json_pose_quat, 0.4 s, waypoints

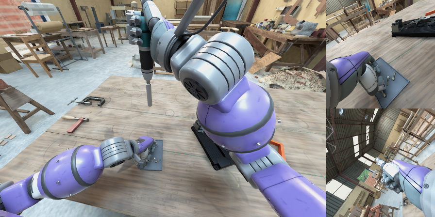R 440 162 503, 1 99 17, 100 -1 3, 0, tips 65 96 80, 22 35 62, 5 31 60, -12 30 57. L 400 108 18, -4 -21 -98, -98 17 0, 4, tips 17 -33 106, 18 -60 108, 7 -44 74, -10 -40 66. Base. Head 10 42. Camera 182 15 514, 73 13 -67, 18 -98 0
{"right": {"position": [0.440, 0.162, 0.503], "rotation": [0.530, -0.449, -0.462, -0.551], "gripper": 0.000, "thumb": [0.065, 0.096, 0.080], "index": [0.022, 0.035, 0.062], "middle": [0.005, 0.031, 0.060], "ring": [-0.012, 0.030, 0.057]}, "left": {"position": [0.400, 0.108, 0.018], "rotation": [0.083, 0.639, -0.762, 0.068], "gripper": 0.004, "thumb": [0.017, -0.033, 0.106], "index": [0.018, -0.060, 0.108], "middle": [0.007, -0.044, 0.074], "ring": [-0.010, -0.040, 0.066]}, "base": [0.000, 0.000, 0.000], "head": [0.178, 0.734]}

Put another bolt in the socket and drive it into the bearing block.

{"right": {"position": [0.440, 0.162, 0.504], "rotation": [0.528, -0.451, -0.464, -0.550], "thumb": [0.064, 0.096, 0.080], "index": [0.022, 0.038, 0.060], "middle": [0.005, 0.036, 0.056], "ring": [-0.012, 0.032, 0.054]}, "left": {"position": [0.378, 0.103, 0.013], "rotation": [0.071, 0.739, -0.665, 0.077], "thumb": [0.018, -0.033, 0.107], "index": [0.018, -0.061, 0.108], "middle": [0.006, -0.043, 0.074], "ring": [-0.010, -0.041, 0.066]}}
